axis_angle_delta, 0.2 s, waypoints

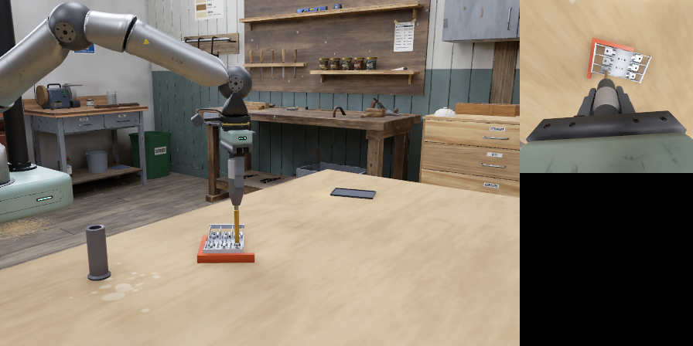R 584 362 180, 0 0 -100, -85 53 0, 36. Base. Camera 1296 -414 430, -62 75 -22, 77 64 0

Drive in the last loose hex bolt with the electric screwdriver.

position: 0.0 0.0 -0.5; gripper: 2.6
base: 0.0 0.0 0.0
